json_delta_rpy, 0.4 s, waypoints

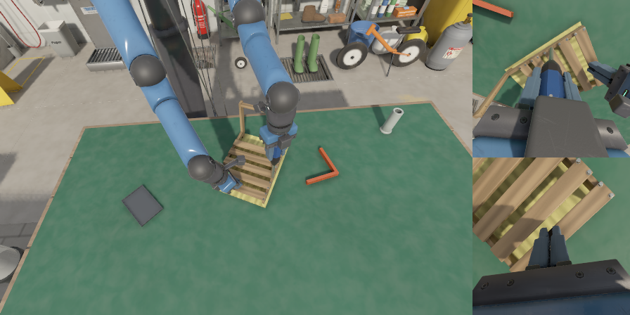R 629 -116 72, -1 46 -89, 100 1 0, 7. L 673 11 210, -1 1 -100, -13 -99 0, 34. Base. Camera 994 -290 802, -52 26 -81, 53 85 -6

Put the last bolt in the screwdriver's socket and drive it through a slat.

{"right": {"position": {"x": 0.8, "y": 0.0, "z": -2.0}, "rotation": {"roll": 0.0, "pitch": 0.1, "yaw": 0.0}, "grip": 0.09}, "left": {"position": {"x": -0.7, "y": 0.1, "z": 12.3}, "rotation": {"roll": -0.1, "pitch": 0.0, "yaw": 0.0}, "grip": 0.25}, "base": {"forward": -0.1, "left": 0.0, "turn_left": 0.0}}
